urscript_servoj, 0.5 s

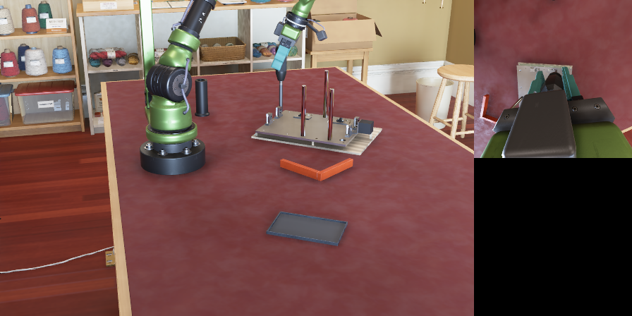R joints -34 30 -12 80 -125 -103 77, 355 247 187, -34 16 -93, 44 90 -1, 37. Camera -162 -1522 617, 20 91 -37, 98 -22 -1
servoj([-0.6017, 0.5287, -0.2115, 1.4049, -2.1779, -1.8014, 1.3415])
rq_move(155)

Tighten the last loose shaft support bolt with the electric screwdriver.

servoj([-0.6058, 0.5236, -0.2111, 1.4101, -2.1776, -1.7982, 1.3433])
rq_move(200)
